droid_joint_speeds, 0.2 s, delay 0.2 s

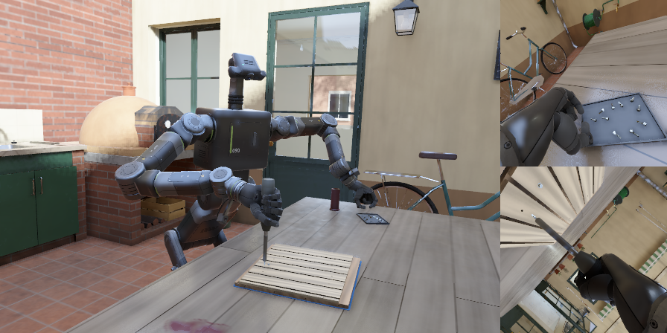R joints 37 55 -41 107 6 -31 -39, 615 -310 941, 90 -43 -10, 40 89 -21, 0, tips 34 65 102, 20 36 71, 5 34 70, -9 30 67, -21 28 66. L joints 26 95 -62 124 20 -64 136, 340 506 789, 25 -4 -97, -36 -93 -6, 8, tips 18 -31 107, 18 -63 108, 7 -43 74, -10 -40 66, -21 -39 59. Torso joints 257. Base. Camera 1284 -922 1198, -77 62 -14, 62 78 3

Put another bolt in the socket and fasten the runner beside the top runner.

[0.00, 0.00, 0.00, 0.00, 0.00, 0.00, 0.00, 1.00, 0.000, 0.000, 0.000, 0.000, 0.000, 0.000, 0.000, 0.000, 0.000, 0.000, 0.000, 0.000, 0.000, 0.000, 0.000, 0.00, 0.00, 0.00, 0.00, 0.00, 0.00, 0.00, 0.92, 0.000, 0.000, 0.000, 0.000, 0.000, 0.000, 0.000, 0.000, 0.000, 0.000, 0.000, 0.000, 0.000, 0.000, 0.000, 0.000, 0.000, 0.000, 0.00]
